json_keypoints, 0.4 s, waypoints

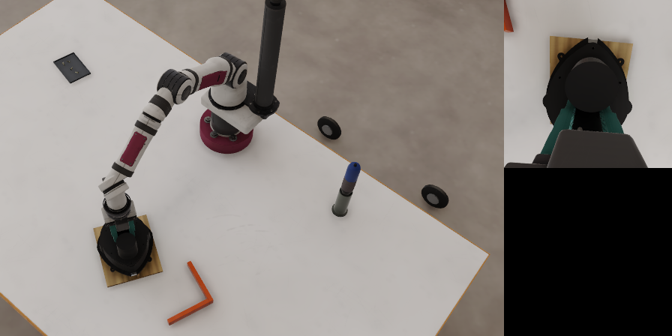R 501 57 86, 0 0 -100, 85 -53 0, 33. Camera 989 764 1655, -47 -31 -83, -63 78 6
{"arm": {"points": [500.3, 56.2, 206.4, 478.3, 70.8, 86.4, 522.8, 42.7, 86.4]}}

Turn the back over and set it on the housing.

{"arm": {"points": [499.3, 56.0, 206.0, 471.9, 74.8, 85.9, 529.1, 38.8, 86.2]}}
